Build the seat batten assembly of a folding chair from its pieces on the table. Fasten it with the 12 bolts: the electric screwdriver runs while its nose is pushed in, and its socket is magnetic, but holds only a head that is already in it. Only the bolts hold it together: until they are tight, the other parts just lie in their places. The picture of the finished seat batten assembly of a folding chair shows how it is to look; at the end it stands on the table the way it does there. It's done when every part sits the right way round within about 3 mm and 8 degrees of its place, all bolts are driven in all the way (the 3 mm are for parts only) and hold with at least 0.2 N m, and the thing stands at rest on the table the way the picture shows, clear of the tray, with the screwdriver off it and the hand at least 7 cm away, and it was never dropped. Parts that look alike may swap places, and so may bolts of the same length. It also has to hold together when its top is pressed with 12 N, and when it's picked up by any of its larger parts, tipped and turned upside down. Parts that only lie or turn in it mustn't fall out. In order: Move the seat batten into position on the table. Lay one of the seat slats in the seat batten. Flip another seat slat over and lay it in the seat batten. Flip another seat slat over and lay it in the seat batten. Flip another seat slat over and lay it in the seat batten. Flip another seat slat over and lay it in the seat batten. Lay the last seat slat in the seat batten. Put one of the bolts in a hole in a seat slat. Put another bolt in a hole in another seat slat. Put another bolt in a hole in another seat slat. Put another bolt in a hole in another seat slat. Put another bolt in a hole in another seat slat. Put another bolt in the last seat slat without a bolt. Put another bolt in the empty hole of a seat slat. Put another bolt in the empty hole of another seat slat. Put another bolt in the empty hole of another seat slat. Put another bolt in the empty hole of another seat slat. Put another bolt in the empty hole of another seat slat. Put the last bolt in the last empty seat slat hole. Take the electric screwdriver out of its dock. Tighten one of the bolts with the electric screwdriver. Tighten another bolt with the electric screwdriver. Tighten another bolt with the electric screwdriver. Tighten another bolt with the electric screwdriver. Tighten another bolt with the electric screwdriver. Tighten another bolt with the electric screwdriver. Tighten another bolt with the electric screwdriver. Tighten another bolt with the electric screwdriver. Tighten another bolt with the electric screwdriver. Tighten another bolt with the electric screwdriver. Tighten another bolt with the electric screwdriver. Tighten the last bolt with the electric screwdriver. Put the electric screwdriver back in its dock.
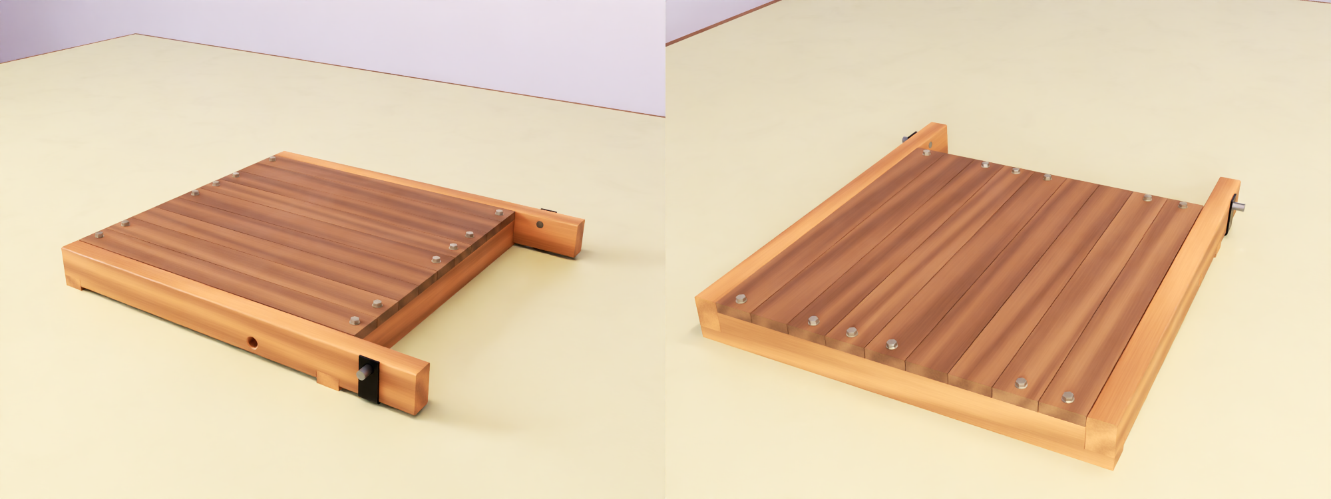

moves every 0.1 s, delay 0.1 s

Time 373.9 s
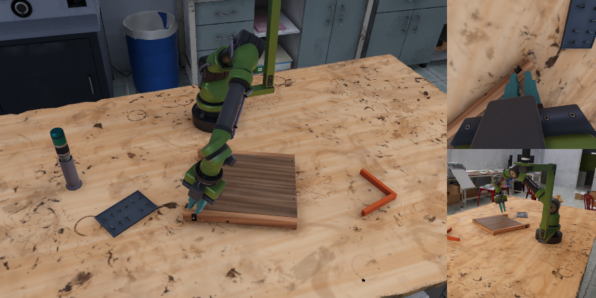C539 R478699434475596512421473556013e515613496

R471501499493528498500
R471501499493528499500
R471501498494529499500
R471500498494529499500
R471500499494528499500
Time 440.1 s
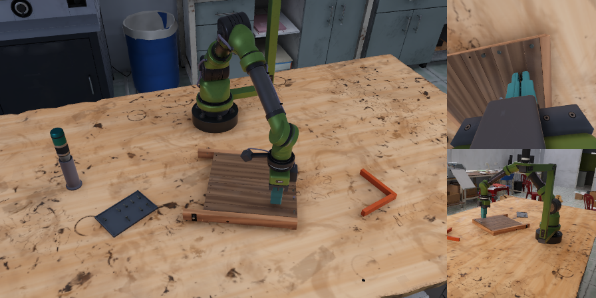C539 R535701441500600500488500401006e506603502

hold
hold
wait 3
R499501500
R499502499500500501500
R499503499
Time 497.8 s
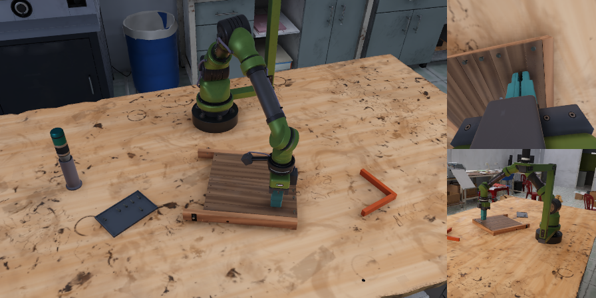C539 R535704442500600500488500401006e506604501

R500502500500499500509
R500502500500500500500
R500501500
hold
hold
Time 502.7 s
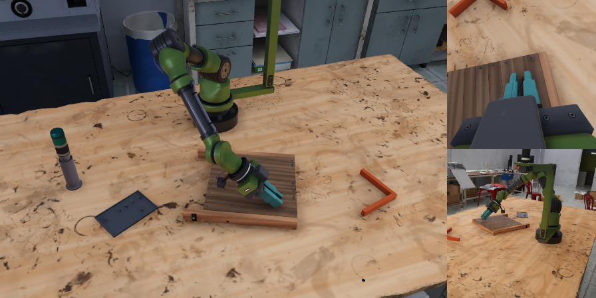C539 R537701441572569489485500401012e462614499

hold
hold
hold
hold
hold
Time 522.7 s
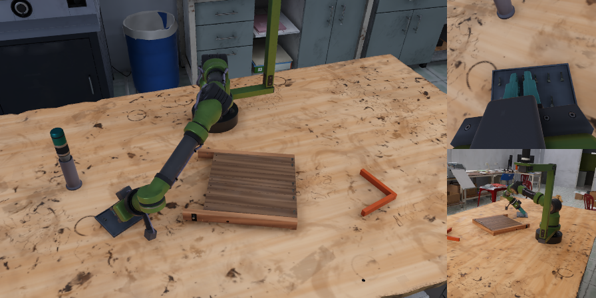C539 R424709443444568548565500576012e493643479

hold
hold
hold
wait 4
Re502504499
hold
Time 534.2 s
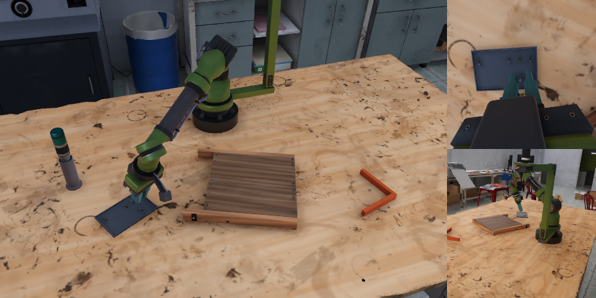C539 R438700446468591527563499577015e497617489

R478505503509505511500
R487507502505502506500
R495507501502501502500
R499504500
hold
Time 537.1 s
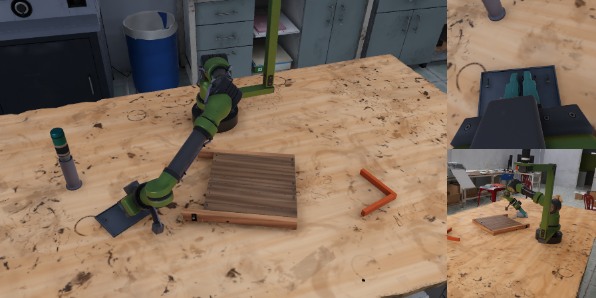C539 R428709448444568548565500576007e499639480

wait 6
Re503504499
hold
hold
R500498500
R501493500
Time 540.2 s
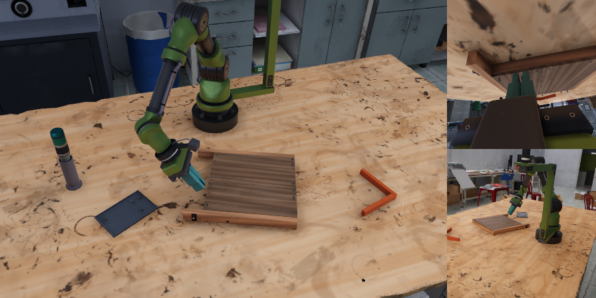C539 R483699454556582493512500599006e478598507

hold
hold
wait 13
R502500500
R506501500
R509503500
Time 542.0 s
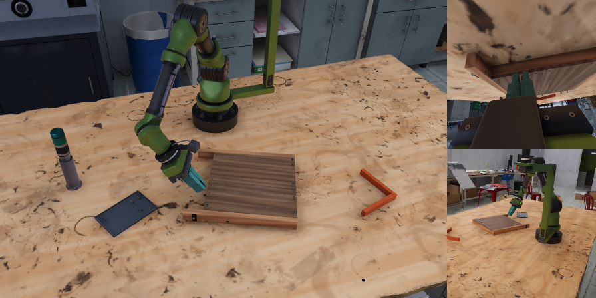C539 R483700454556582493512500599006e478599507

R508504501
R506503501
R503502500
hold
hold
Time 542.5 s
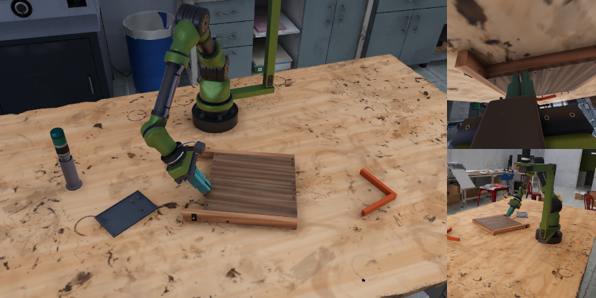C539 R487702454556582493512500599006e479599506

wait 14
R500501499
R500502499
R500502500
R500502500
R500502500
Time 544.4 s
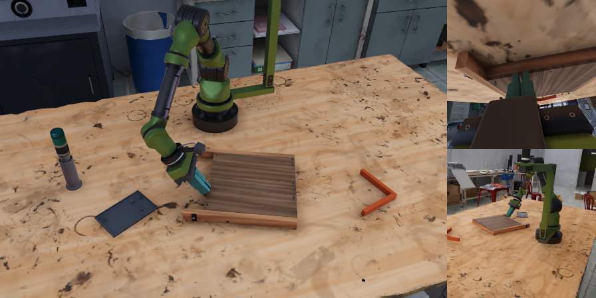C539 R487702454556582493512500599006e479599506

hold
R500501500
R500502500
R500503500
hold
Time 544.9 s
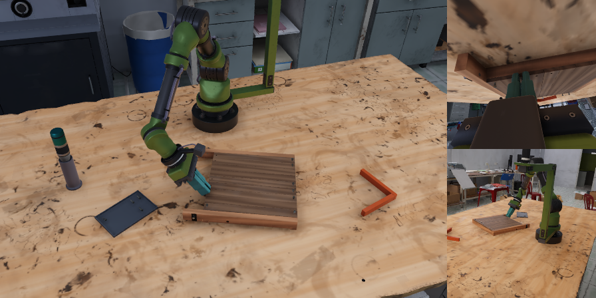C539 R487703454557582493512500599006e479600505

R500502500
hold
hold
hold
hold
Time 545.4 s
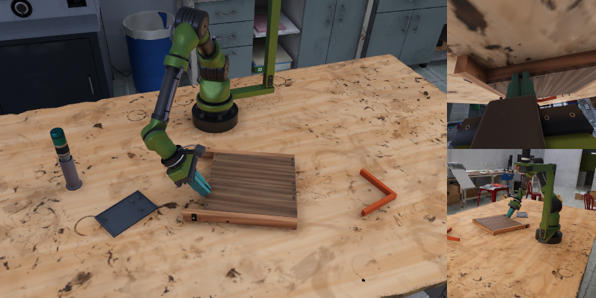C539 R487704454557582493512500599006e479600505

hold
hold
R500500500500499500514
R500500500500499500504
R500500500500500500500
hold
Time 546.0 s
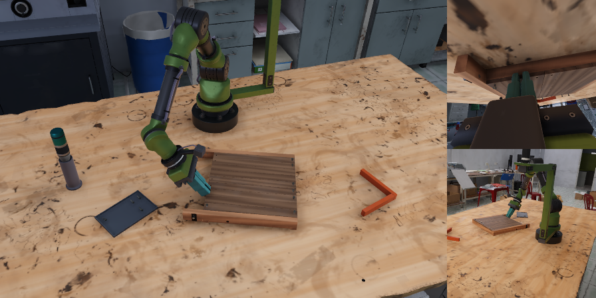C539 R487704454557582494511500599012e478600505

hold
R499498500
R499495500
R498492500
R498493500
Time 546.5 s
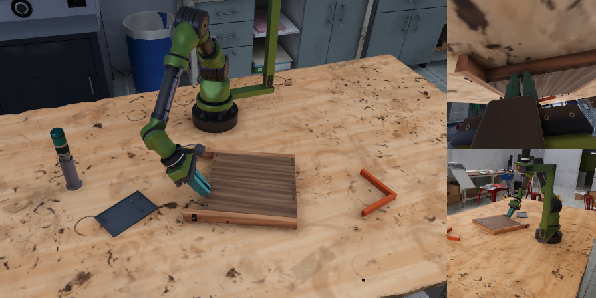C539 R486703454557582494512500599010e479600505

R499496500
hold
hold
hold
hold
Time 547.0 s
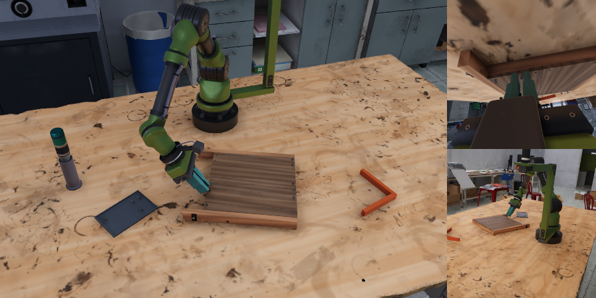C539 R486701454556582494512500599010e479599506

hold
hold
hold
hold
hold
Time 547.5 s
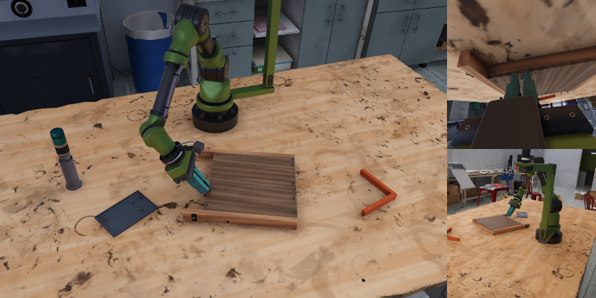C539 R486701454557582494512500599010e479599506

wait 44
R499499500
R496495500500501501500
R490492500502503504500
R480495499506506511500
R469498497510510517505
R464500497512513520500
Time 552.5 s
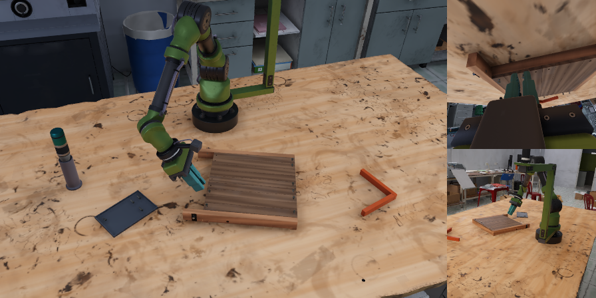C539 R481699454550587495517497599010e481597508

R463502497512514522500
R464502498512514523500
R465502498513515523500
R466502499513515522500
R466502499513515522500
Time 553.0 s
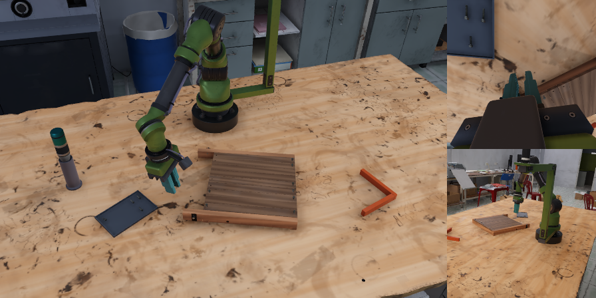C539 R461699453512599509545487588015e490601503

R466502499513514523500
R466502499513514523500
R466502499512514522500
R466502499511513521500
R470503500510510518500
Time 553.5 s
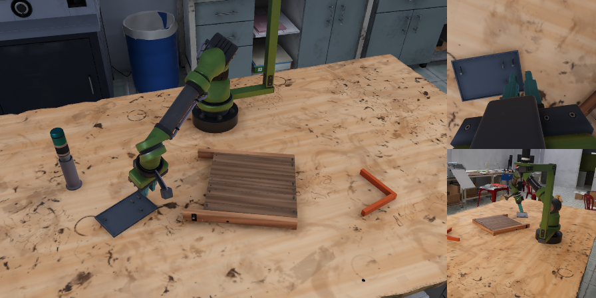C539 R443700453478591535572492569015e497616490

R477505500508508513500
R487507500505505508500
R494507500
R498504500
hold
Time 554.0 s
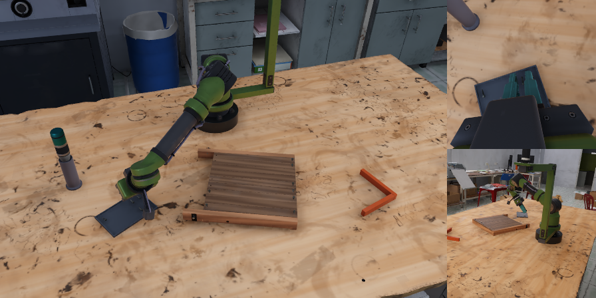C539 R432703453465580549581500558015e495629483

hold
hold
R500500500
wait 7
R500500500500500501497
R500503500503499503500
R500506499506498504507
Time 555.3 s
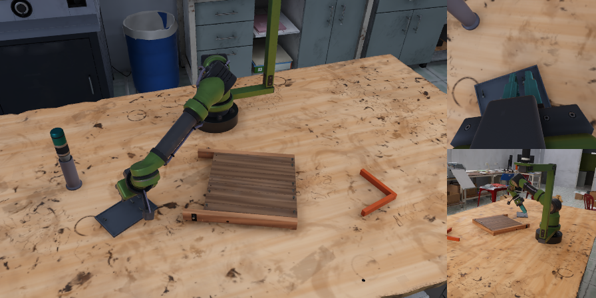C539 R432703453464580549581500559015e496629483

R501508499508498506500
R501510499509498508514
R500510499507498506500
R500508500503499502486
R500504500
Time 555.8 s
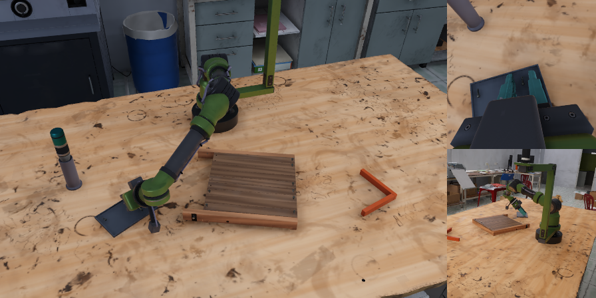C539 R432708452455568557579500562026e498640480

R500502500500500500473
hold
hold
hold
hold
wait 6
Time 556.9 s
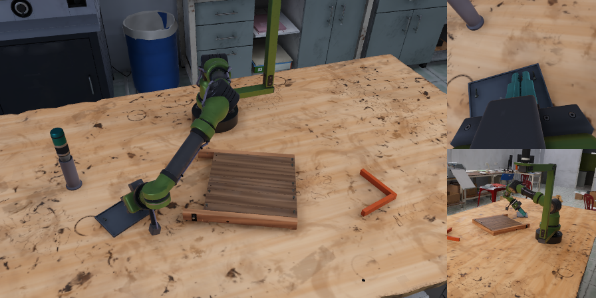C539 R432709452455568558579500562006e498641479

hold
R500497500
R501492500
R506488501498498496500e507486504
R516488503494495488500
R524490504490492482500
R529493505488490478500
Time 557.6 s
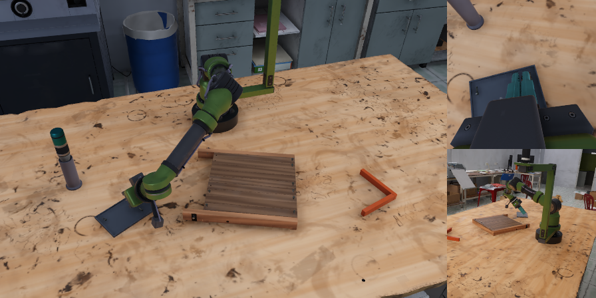C539 R436705453458574553576497565006e500633482

R531495505488489477500
R530496505488489477500
R529496505488489477500
R529496504488489477500
R530497504488489477500
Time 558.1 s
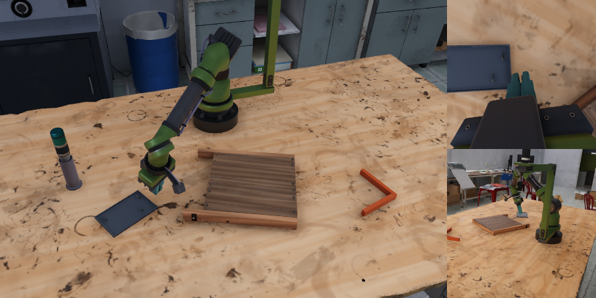C539 R452702455486595527557486581006e498609495

R531496505488488477500
R531495506488488477500
R530495506487489477500
R531495507487489478500
R531495507488489478500
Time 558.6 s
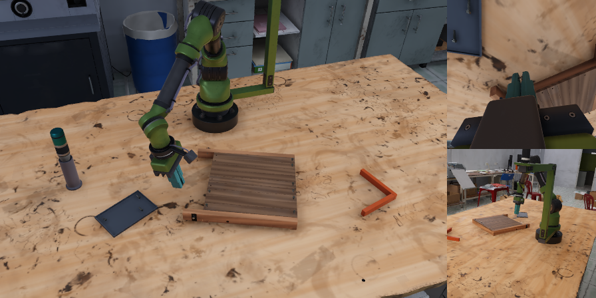C539 R468700458524597504531488594006e488597507

R530496507489490480500
R525499506491492483500
R519502504494494488500
R510505502497496494500
R504506501499499497500
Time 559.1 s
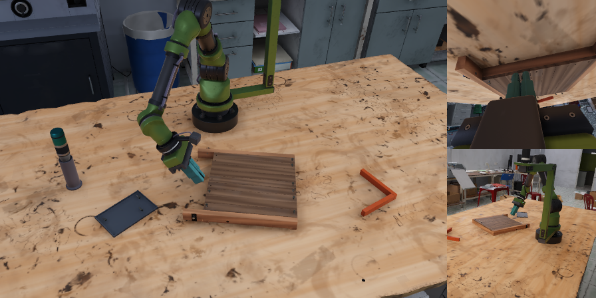C539 R483699461554584494513499599006e480595511

R500504501500500499500
hold
hold
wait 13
R501500500
R506501499
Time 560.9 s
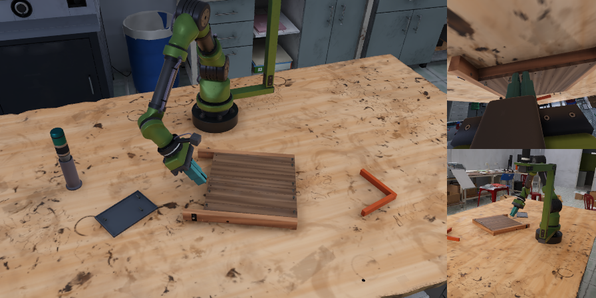C539 R484700461556582494512500599006e479596510

R509502499
R509503499
R506503500
R504502500
R501501500
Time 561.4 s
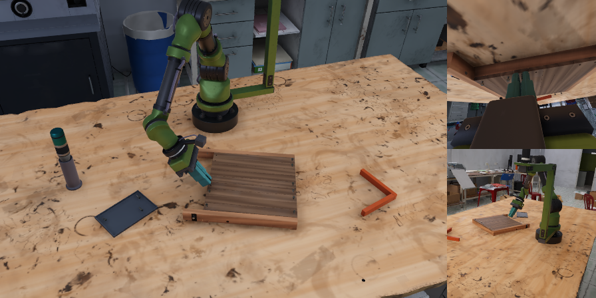C539 R487701461556582494512500599006e480596510

hold
hold
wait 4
R500501500
R500502500
R500503500
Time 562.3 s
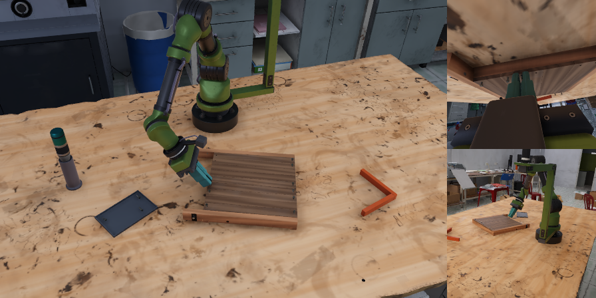C539 R487702461556582494512500599006e480596509

hold
R500502500
R500502500
R501502500
R500502500
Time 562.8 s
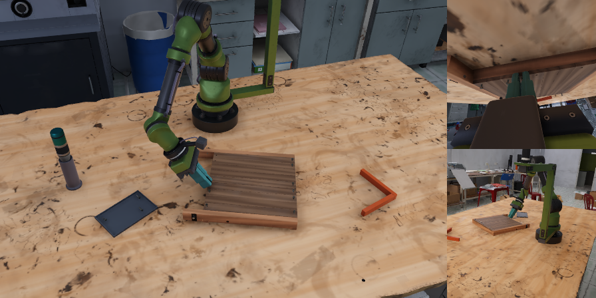C539 R487703461556582494512500599006e480597509

R500502500
R500502500
R500502500
hold
hold
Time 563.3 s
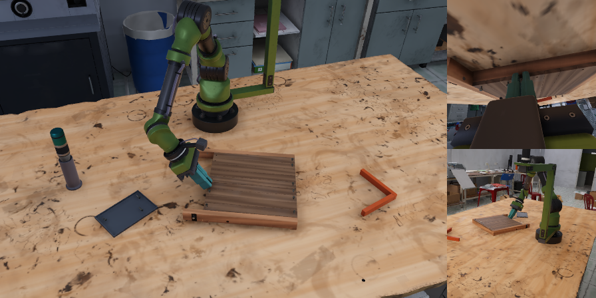C539 R488704461557582494512500599006e480597508

hold
hold
hold
R500500500500500500514
R500500500500500500504
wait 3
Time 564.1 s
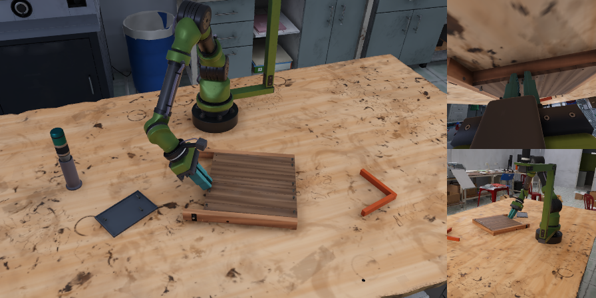C539 R487704461557582494512500599010e480597508

R500499500
R499497500
R499494500
R498492500
R499494500
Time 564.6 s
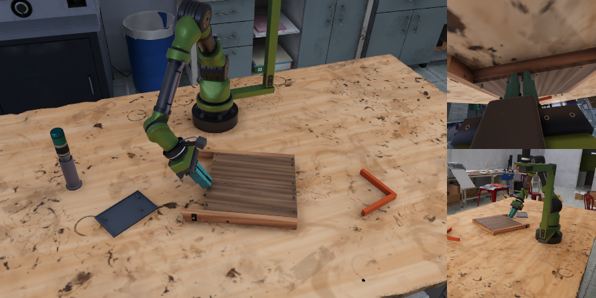C539 R487703461557582494512500599010e480597509

R499497500
hold
hold
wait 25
R499498500500500501500
R496494499501501502500
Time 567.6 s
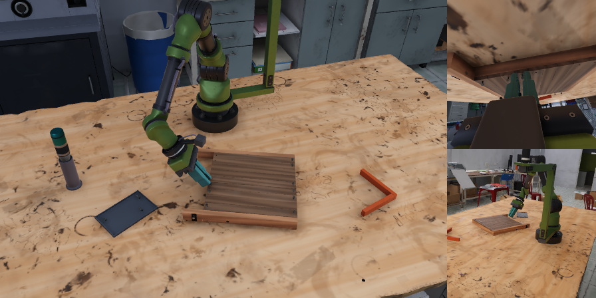C539 R487701461556582494512500599010e480596510

R488493496504504506500
R477495492508507513500
R470498489511510518505
R468501488512513521500
R468502488513514522500
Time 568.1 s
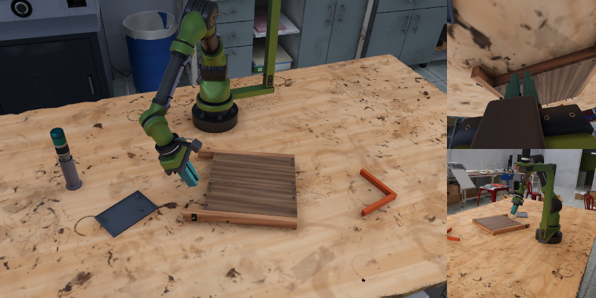C539 R476699457537593500525490596010e485595510

R469502489513513523500
R469503490513513523500
R470503490512514523500
R470502490512514523500
R470502489512514523500
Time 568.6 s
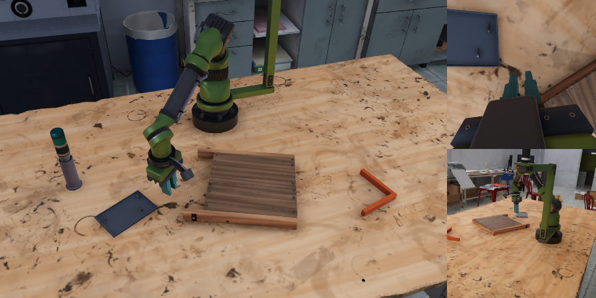C539 R459700452498598519554485583015e495604500

R470502489511513523500
R470503490511512523500
R472503490510511520500
R476504491508509517500
R483506494506506512500
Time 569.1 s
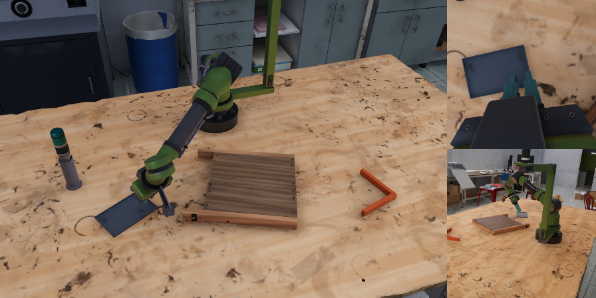C539 R443701446468585543576496565015e499624485

R491508498503503506500
R496506500501501502500
hold
hold
hold
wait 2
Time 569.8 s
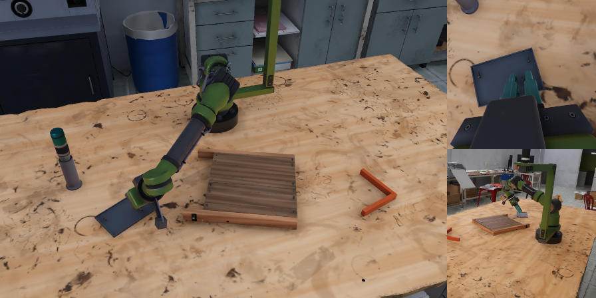C539 R439703445463580548579500562015e498633482

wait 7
R500500500500500500497
R500503499502500502507
R501505499505499505500
R501508499508498507500
R500510499509498508500
R500510499507499506500
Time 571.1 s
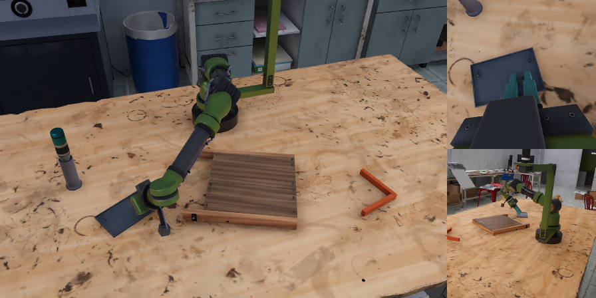C539 R440706445456572554577500563012e498639480

R500508500
R500505500
R500502500500500500488
hold
hold
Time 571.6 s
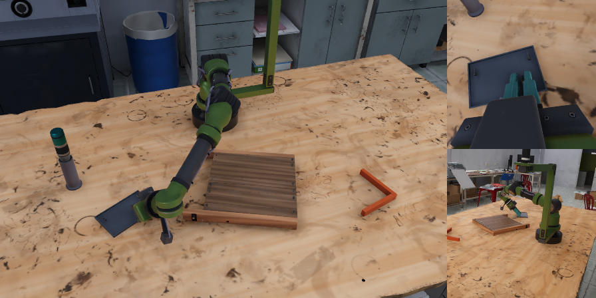C539 R440709444453568557577500564012e498645479

hold
hold
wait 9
R500498500
R501493501
R505488503498498496500
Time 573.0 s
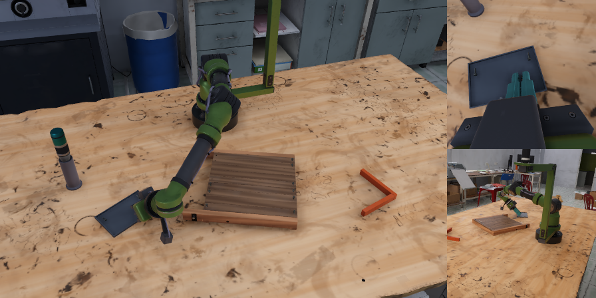C539 R440709444453568557577500564006e498645479

R512487507495495488500
R520489511492493482500
R525493514490492478500
R527495514489490476500
R527496514488490476500
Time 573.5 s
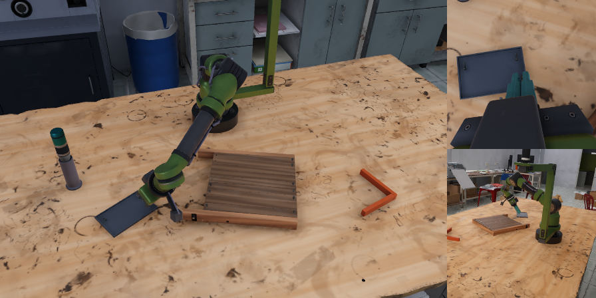C539 R446703448464581546571492570006e503624486

R527497513488490477500
R526497513489489477500
R525496513489489477500
R526496513488489477500
R526496513487489477500
